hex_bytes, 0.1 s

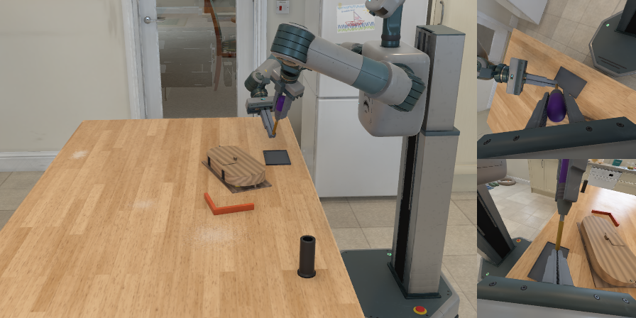R 123 709 2093, 23 61 -75, -96 0 -29, 2. L 146 598 2021, -14 87 47, 60 46 -66, 34. Base. Camera 1562, 0 36 93, 100 1 0

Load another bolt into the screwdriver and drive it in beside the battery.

800800800800800800F9C8048027FF800800800CF1800800800
